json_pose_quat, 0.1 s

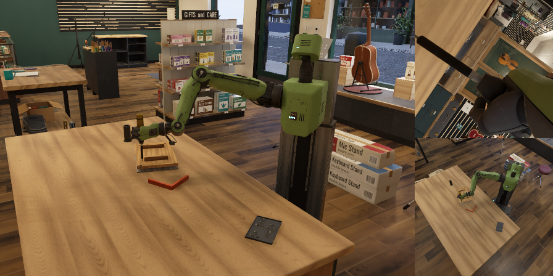R 502 -680 190, -1 -100 -4, 100 -1 -3, 0, tips 35 64 103, 20 37 68, 5 36 68, -10 33 62. Base. Camera 1738 404 750, -82 -45 -34, -48 88 1
{"arm": {"position": [0.502, -0.680, 0.190], "rotation": [0.481, 0.503, 0.515, -0.501], "gripper": 0.000, "thumb": [0.035, 0.064, 0.103], "index": [0.020, 0.037, 0.068], "middle": [0.005, 0.036, 0.068], "ring": [-0.010, 0.033, 0.062]}, "base": [0.000, 0.000, 0.000]}

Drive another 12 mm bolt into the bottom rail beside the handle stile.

{"arm": {"position": [0.502, -0.679, 0.177], "rotation": [0.480, 0.505, 0.514, -0.501], "thumb": [0.035, 0.065, 0.102], "index": [0.021, 0.047, 0.057], "middle": [0.005, 0.044, 0.059], "ring": [-0.010, 0.042, 0.055]}}
